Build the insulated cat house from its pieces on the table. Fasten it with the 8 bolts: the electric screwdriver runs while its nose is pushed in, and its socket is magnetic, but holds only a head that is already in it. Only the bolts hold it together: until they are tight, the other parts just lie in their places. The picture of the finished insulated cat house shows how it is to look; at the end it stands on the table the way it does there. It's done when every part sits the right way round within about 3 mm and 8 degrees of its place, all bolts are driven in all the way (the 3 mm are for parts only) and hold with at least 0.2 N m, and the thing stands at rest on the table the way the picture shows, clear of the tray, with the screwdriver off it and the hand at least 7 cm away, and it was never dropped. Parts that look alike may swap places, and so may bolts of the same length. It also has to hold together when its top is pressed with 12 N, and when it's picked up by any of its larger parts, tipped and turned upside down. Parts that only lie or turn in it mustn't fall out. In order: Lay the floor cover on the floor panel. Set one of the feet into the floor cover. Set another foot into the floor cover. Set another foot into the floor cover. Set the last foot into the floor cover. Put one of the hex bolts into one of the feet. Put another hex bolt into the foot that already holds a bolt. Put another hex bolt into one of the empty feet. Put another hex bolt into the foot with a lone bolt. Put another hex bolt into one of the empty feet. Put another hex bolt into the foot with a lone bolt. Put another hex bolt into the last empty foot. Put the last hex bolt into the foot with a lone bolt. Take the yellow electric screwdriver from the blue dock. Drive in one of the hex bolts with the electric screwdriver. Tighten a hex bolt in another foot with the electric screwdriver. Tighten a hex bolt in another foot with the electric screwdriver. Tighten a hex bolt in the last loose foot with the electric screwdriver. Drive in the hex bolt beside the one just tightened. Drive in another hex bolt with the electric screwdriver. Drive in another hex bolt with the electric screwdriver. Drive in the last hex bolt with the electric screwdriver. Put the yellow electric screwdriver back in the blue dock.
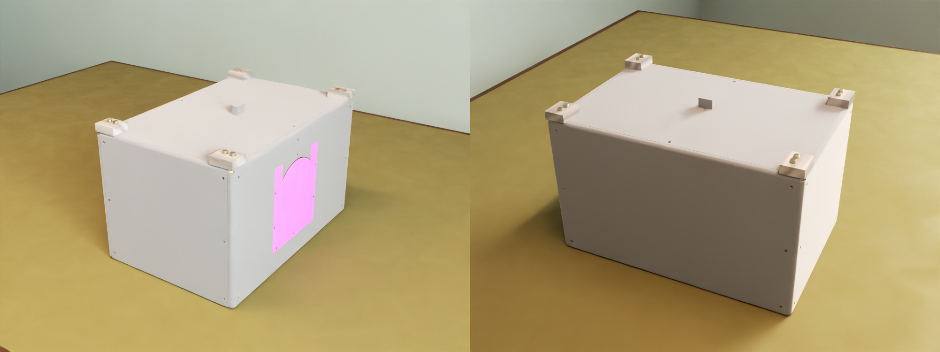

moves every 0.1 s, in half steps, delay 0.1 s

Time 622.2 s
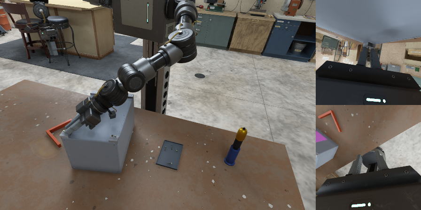C536 R357605500513597480427522564039e329524570 L424621367424559473535502406012e525557420

hold
hold
hold
hold
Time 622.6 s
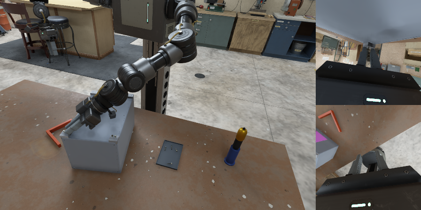C536 R357605500513597480427522564039e329524570 L424621367424559473535502406012e525557420

hold
hold
hold
hold
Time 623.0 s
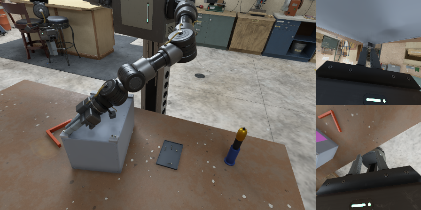C536 R357605500513597480427522564039e329524570 L424621367424559473535502406012e525557420

hold
hold
hold
hold
